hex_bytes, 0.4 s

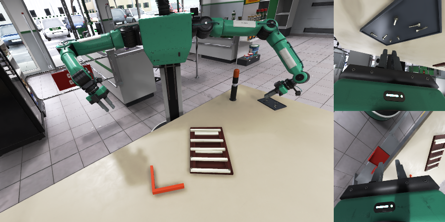R -372 453 772, 41 91 0, 91 -41 1, 33. L 619 592 978, -62 71 34, -49 -1 -87, 12. Base. Camera 643, -6 55 83, 99 11 0

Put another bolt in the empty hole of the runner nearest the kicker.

7FC7FF802800800800B458917F888E80D7FE7B8E35800800800
